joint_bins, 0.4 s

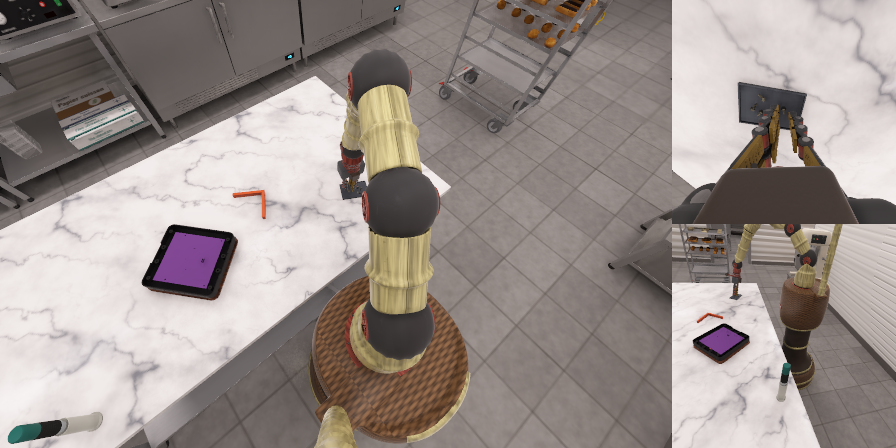R joints 33 40 28 88 -1 15 164, 550 -335 42, 13 -9 -99, 28 96 -5, 15. Torso joints 291. Base. Camera 30 146 1005, 38 -30 -88, -62 -78 0

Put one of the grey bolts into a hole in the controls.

128 130 128 127 128 127 128 29 128 128 128 128
